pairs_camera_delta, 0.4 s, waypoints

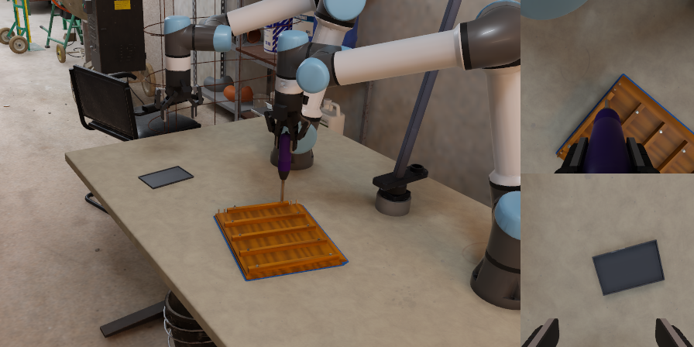R -250 -178 1734, -4 90 42, -92 14 -38, 84. L 70 -86 1532, -4 88 47, 85 28 -45, 36. Camera 1547, 4 -90 -43

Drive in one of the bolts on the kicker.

R: position x=+0 y=+0 z=+0 | L: position x=+0 y=+5 z=-9 rotation rx=+3.1 ry=+0.2 rz=-0.1 grip=-10
